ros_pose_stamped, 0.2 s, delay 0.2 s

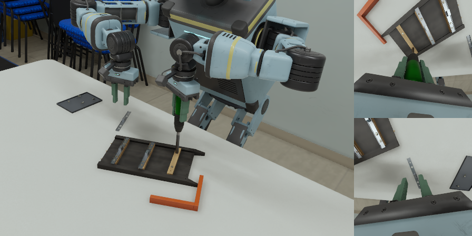R 454 -124 862, 0 0 -100, 36 -93 0, 30. L 468 144 921, 0 1 -100, -33 -94 -1, 31. Base. Camera 1243 707 1461, -70 -51 -50, -63 77 8
right_pose: {position: {x: 0.4545, y: -0.1241, z: 0.8620}, orientation: {x: 0.983, y: 0.182, z: -0.003, w: 0.002}}
right_gripper: {position: 0.0298}
left_pose: {position: {x: 0.4682, y: 0.1436, z: 0.9215}, orientation: {x: -0.986, y: 0.168, z: -0.001, w: 0.004}}
left_gripper: {position: 0.0312}
base: {forward: 0.0000, left: 0.0000, turn_left: 0.000}

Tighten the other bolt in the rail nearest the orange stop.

right_pose: {position: {x: 0.4548, y: -0.1241, z: 0.8622}, orientation: {x: 0.983, y: 0.182, z: -0.003, w: 0.002}}
left_pose: {position: {x: 0.4682, y: 0.1436, z: 0.9201}, orientation: {x: -0.986, y: 0.168, z: -0.001, w: 0.002}}
left_gripper: {position: 0.0000}
